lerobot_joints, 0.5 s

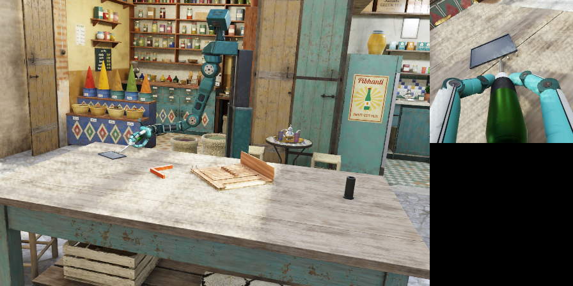R joints 21 10 68 98 -86 42, 556 57 51, 71 56 -43, 14 -70 -70, 24, tips 0 -19 151, 18 11 151, -18 10 151. Torso joints 641. Base. Camera 468 2332 605, -18 -96 -23, -98 17 5
{"j1.pos": 20.9, "j2.pos": 10.4, "j3.pos": 68.5, "j4.pos": 97.8, "j5.pos": -85.6, "j6.pos": 42.5, "grip.pos": 16, "thumb_x.pos": 0.0, "thumb_y.pos": -18.9, "thumb_z.pos": 150.6, "index_x.pos": 18.5, "index_y.pos": 10.7, "index_z.pos": 150.8, "middle_x.pos": -18.0, "middle_y.pos": 10.4, "middle_z.pos": 150.8, "t1.pos": 640.9, "forward.pos": 0.0, "left.pos": 0.0, "turn_left.pos": 0.0}

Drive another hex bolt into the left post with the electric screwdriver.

{"j1.pos": 20.2, "j2.pos": 10.6, "j3.pos": 68.2, "j4.pos": 98.7, "j5.pos": -84.4, "j6.pos": 43.7, "grip.pos": 6, "thumb_x.pos": 1.0, "thumb_y.pos": 2.8, "thumb_z.pos": 138.0, "index_x.pos": -20.5, "index_y.pos": -0.3, "index_z.pos": 124.8, "middle_x.pos": 20.0, "middle_y.pos": -1.6, "middle_z.pos": 125.8, "t1.pos": 641.0, "forward.pos": 0.0, "left.pos": 0.0, "turn_left.pos": 0.0}
